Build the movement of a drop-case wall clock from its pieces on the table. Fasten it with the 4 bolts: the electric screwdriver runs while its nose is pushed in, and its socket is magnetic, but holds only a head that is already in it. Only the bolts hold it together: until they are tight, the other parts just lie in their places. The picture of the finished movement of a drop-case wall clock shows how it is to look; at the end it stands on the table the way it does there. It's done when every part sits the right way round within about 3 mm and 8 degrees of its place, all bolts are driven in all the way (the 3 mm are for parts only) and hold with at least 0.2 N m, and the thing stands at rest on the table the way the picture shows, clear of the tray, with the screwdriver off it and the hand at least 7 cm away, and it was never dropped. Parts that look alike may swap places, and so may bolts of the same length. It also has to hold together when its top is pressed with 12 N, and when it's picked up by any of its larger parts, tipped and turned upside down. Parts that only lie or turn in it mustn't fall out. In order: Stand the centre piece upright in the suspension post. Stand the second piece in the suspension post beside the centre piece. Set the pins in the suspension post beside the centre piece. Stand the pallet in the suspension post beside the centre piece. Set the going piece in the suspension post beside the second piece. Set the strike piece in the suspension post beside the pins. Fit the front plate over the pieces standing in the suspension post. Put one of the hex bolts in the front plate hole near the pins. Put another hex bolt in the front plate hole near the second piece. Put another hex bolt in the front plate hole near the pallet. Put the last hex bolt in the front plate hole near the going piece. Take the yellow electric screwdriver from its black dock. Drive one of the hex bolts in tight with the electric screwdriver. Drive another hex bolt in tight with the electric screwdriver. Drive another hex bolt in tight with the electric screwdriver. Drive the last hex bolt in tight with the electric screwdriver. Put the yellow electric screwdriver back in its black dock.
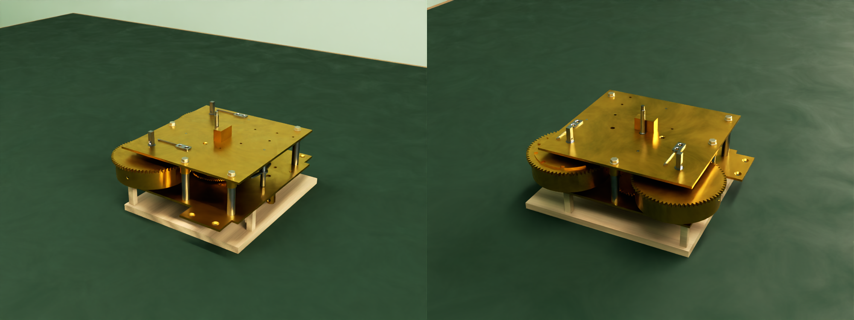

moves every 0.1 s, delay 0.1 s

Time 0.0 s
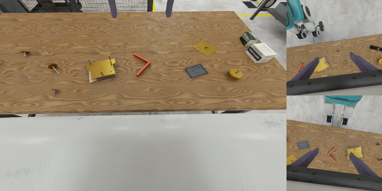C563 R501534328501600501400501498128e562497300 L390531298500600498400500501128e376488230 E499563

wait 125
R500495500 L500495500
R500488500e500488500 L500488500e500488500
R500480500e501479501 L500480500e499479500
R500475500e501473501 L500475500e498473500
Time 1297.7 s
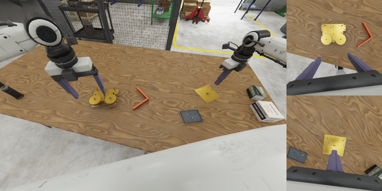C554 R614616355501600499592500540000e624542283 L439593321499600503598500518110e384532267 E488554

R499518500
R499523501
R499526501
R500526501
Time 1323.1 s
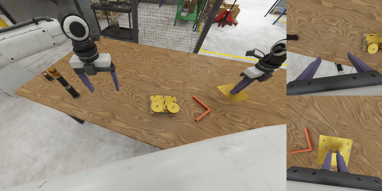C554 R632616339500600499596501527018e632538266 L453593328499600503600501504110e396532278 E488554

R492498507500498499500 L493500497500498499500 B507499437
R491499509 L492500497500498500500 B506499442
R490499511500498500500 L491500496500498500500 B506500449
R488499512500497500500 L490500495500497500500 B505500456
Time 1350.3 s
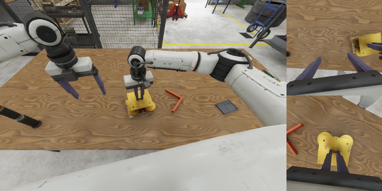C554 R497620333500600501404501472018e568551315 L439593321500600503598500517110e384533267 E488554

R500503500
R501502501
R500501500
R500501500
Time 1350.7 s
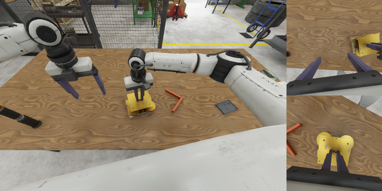C554 R497622333500600501404500472018e568552315 L439593321500600503598500517110e384533267 E488554

hold
hold
hold
hold
hold
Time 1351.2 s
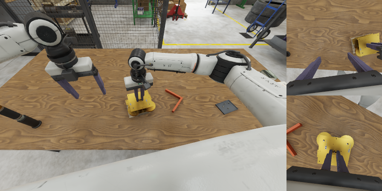C554 R497622333500600500404500472018e568552315 L439593321500600503598500517110e384533267 E488554

hold
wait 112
R500499500
R500498501
R500497502
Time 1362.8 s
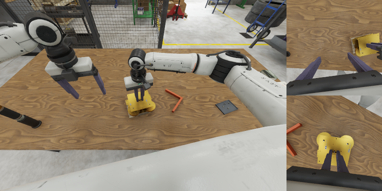C554 R497622333500600501404500472018e568552315 L439593321500600503598500517110e384533267 E488554

R500496502
R500498501
R500501501501500500500
R500502500
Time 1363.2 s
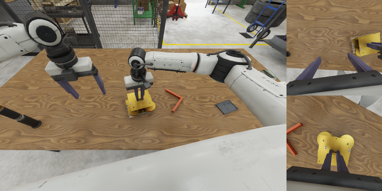C554 R497622333500600501404501472018e568551315 L439593321500600503598500517110e384533267 E488554

R500501500
R500500500
hold
hold
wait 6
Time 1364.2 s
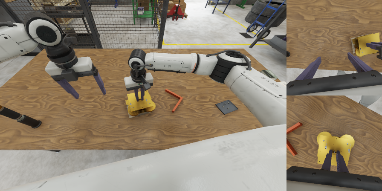C554 R497622333500600502404501472018e568552315 L439593321500600503598500517110e384533267 E488554

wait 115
R500500500
R500501500
R501502500
R500503500
R500503500
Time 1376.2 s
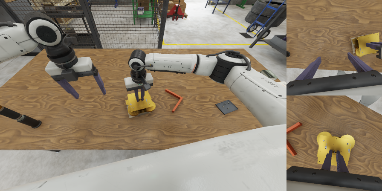C554 R497623333500600502404501472018e568552315 L439593321500600503598500517110e384533267 E488554

R500503500
R500502500
R499501500
R499501500
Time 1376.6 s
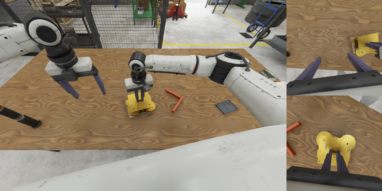C554 R497625333500600502404501472018e568553314 L439593321500600503598500517110e384533267 E488554

R500501500
R500501500
hold
R500501499500500500500
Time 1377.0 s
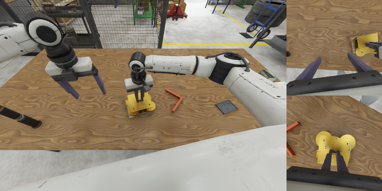C554 R497625334500600502404500472018e568553314 L439593321500600503598500517110e384533267 E488554

hold
hold
hold
hold
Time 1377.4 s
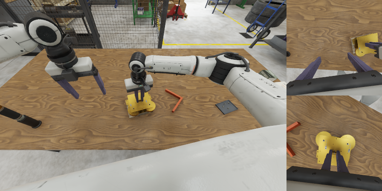C554 R497625333500600502404500472018e568553314 L439593321500600503598500517110e384533267 E488554

hold
hold
hold
hold
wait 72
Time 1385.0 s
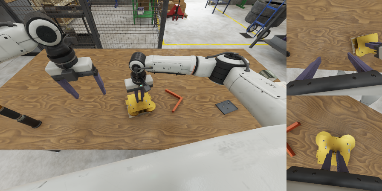C554 R497625333500600502404500472018e568553314 L439593321500600503598500517110e384533267 E488554

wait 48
R501500500
R501498500
R500497500
hold
hold
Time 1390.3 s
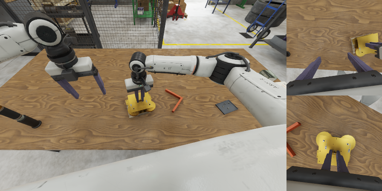C554 R497625333500600502404500472018e568553314 L439593321500600503598500517110e384533267 E488554

R500500500
R500501500
R500501500
hold
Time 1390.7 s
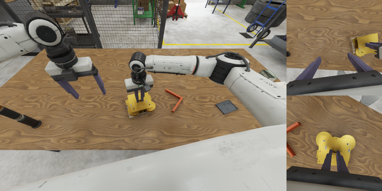C554 R497625333500600502404500472018e568553314 L439593321500600503598500517110e384533267 E488554

R500500500
hold
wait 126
R499498500
R499496500
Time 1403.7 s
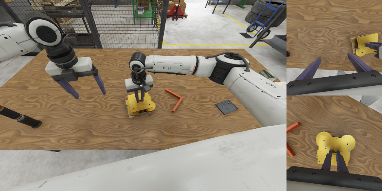C554 R497625333500600501404500472018e568553314 L439593321500600503598500517110e384533267 E488554

hold
hold
R500501500
R500502500
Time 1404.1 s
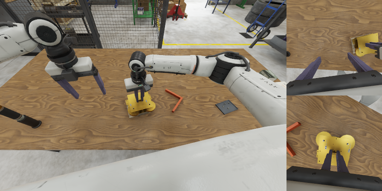C554 R497624333500600502404500472018e568553314 L439593321500600503598500517110e384533267 E488554

R500502500
R500501500
hold
hold
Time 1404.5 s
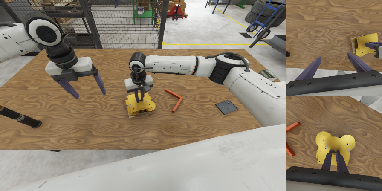C554 R497625333500600502404500472018e568553314 L439593321500600503598500517110e384533267 E488554

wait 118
R500500499
R500501499500500500515
R500501499500500500508
hold
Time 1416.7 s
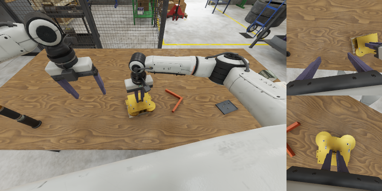C554 R497625333500600502404500472018e568553314 L439593321500600503598500517110e384533267 E488554

hold
hold
hold
hold
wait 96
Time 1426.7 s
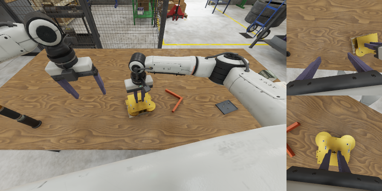C554 R497625333500600502404500472026e568553314 L439593321500600503598500517110e384533267 E488554

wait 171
R500499501
R500496501
R500490500
R500485500
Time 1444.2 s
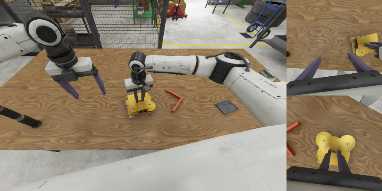C554 R497623333500600502404500472026e568552315 L439593321500600503598500517110e384533267 E488554

R504482500500501500500
R510481500500503500503
R518485499500505500500
R526490499499507500500
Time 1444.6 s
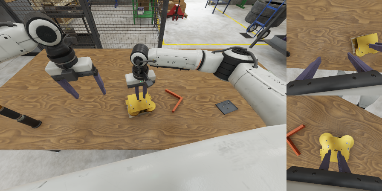C554 R501616333500600502403500476026e573549315 L439593321500600503598500517110e385533267 E488554

R534497499499509500500
R541502498499512500497
R545505497499513500500
R548506497499513500500
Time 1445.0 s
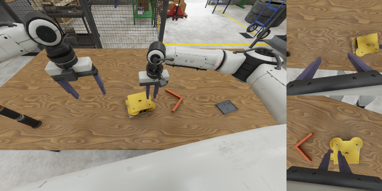C554 R519616331499600501400500493029e589549310 L439593321500600503598500517110e384533267 E488554

R550506498499514500500
R552506498500514500500
R552507497500514500500
R551507497499514500500
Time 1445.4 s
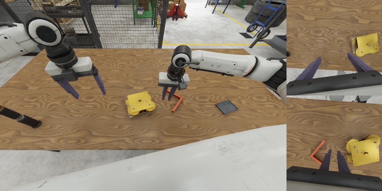C554 R541618330499600501401499514024e608548299 L439593321500600503598500517110e384533267 E488554

R549507498499514500500
R547507499499514500500
R547508498499514500500
R549507498499514500500
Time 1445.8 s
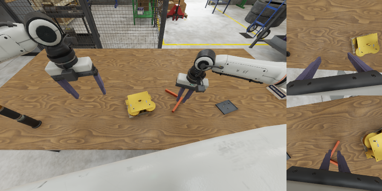C554 R563622328498600500406498535024e622545285 L439593321500600503598500517110e384533267 E488554

R551505497499513500500
R551503498500513500500
R550504498499514499500
R550506498499514499500
